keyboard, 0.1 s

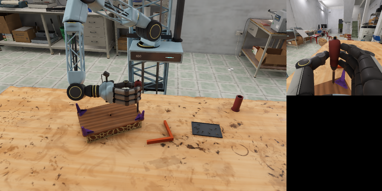R -27 497 784, 100 2 9, 9 3 -100, 29, tips 0 -27 175, 30 25 177, 0 26 177, -30 24 178. Camera 702, 1 56 83, 100 -2 0

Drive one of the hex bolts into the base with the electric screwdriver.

> a1 f1 x15
